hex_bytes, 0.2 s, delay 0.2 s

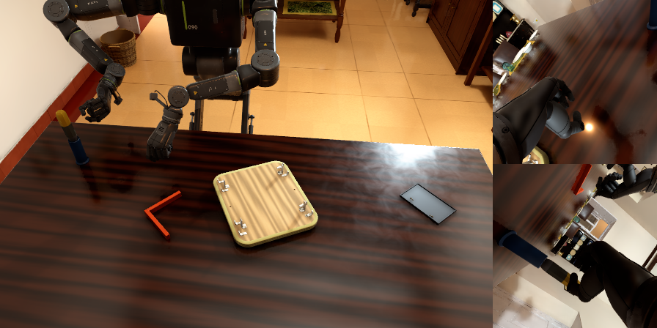R -576 770 1067, -73 10 -68, 69 10 -72, 5, tips 17 32 107, 18 62 107, 7 44 74, -10 40 66, -22 39 59. L -296 864 960, 0 100 0, 57 0 82, 13, tips 18 -27 106, 17 -67 108, 6 -43 74, -10 -41 66, -21 -39 59. Base. Camera 943, -1 68 73, 100 1 0

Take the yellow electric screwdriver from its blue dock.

8037FB7FF800800800F1B800800800800800800800800800800800800800800800800800800800800800DD2800800800800800800800800800800800800800800800800800800
